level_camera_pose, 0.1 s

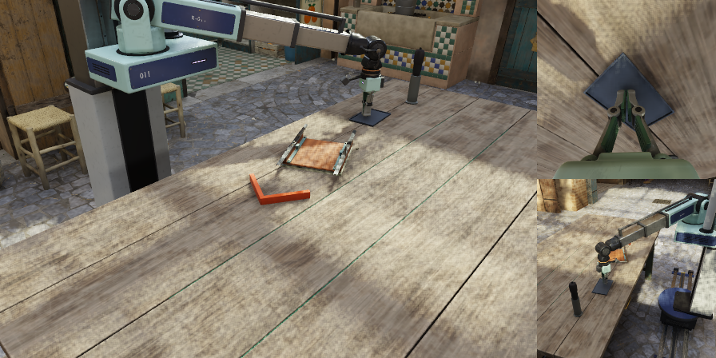R 352 580 1508, 0 100 0, -20 0 98, 1. Base. Camera 610, 0 50 87, 100 0 0
R588645627500600500480500598001 B500500500

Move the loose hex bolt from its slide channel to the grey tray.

R588646627500600500480500598000
